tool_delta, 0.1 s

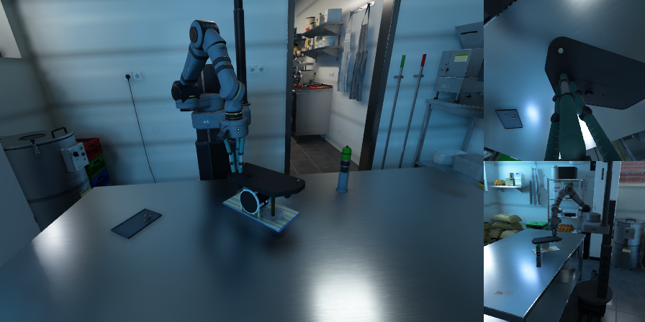R -35 368 840, 0 100 0, 97 0 26, 17. Base. Camera 512, -2 37 93, 100 5 0

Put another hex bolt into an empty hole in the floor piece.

R500500500500500500501
